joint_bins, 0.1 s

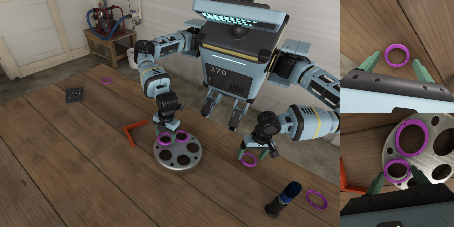R joints 122 20 -103 83 -87 77 -117, 564 -89 59, 2 0 -100, 1 100 0, 74. L joints 117 61 -104 124 -102 76 100, 411 270 28, 0 0 -100, 57 -82 0, 90. Torso joints 360. Base. Camera 1039 225 713, -63 -39 -67, -56 83 4

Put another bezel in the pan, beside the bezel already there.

127 127 128 126 129 128 126 150 127 127 128 127 128 128 128 209 128 128 128 128
